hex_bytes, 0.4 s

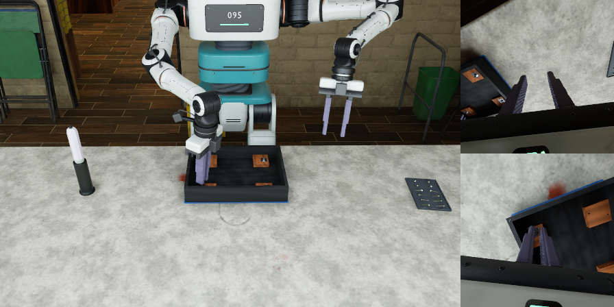R -85 723 949, -9 99 5, 48 0 88, 12. L 332 636 1079, -7 96 -27, 97 0 -24, 45. Base. Camera 781, 0 56 83, 100 0 0

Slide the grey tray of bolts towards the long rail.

9F88485078D5751810E7A786BB29317DF77A78E1DA800800800
